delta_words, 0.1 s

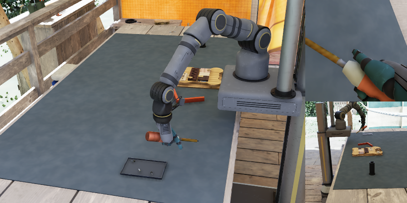R 14 768 1164, -13 80 58, 15 59 -79, 0, tips 58 79 66, 17 26 67, 4 21 56. Base. Camera 831, -2 46 89, 100 4 0

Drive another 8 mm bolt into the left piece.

R left 2 up 4 away 47 tipnear 1 cw 9t497501502i501499493m501503495 B500500500
